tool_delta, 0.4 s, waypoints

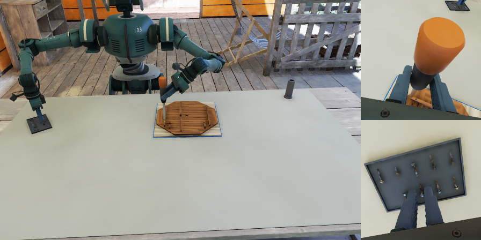R -721 759 1180, 0 100 0, -54 1 84, 12. L -85 603 1113, -78 60 -17, -21 0 98, 29. Base. Camera 793, -1 55 83, 100 1 0

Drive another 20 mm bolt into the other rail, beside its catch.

R501501506 L498507501500500500471 B500500500
